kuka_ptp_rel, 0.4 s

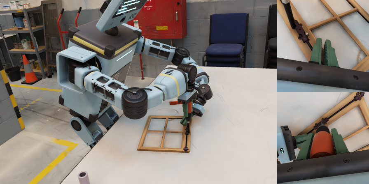R joints 100 22 -79 94 -104 96 82, 502 -68 136, 0 1 -100, -21 -98 -1, 38. L joints 93 23 -100 72 -41 58 -99, 457 1 26, -41 -72 -56, -87 49 0, 7. Torso joints 422. Base. Camera 775 -1096 755, -41 81 -42, 91 41 -11

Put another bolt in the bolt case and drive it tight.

R: PTP_REL {A1 -0.09, A2 -0.24, A3 -0.10, A4 -0.18, A5 -0.13, A6 -0.10, A7 0.07}
R: GRIP(0.0)
L: GRIP(8.6)
